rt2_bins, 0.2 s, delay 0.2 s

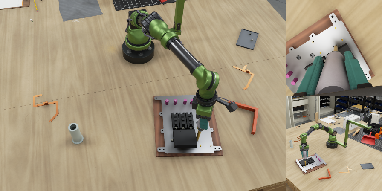R 577 116 169, 8 12 -99, 83 -56 0, 38. Camera 1047 -240 1033, -59 15 -79, 24 97 0

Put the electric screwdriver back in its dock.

0 127 127 142 128 128 128 180
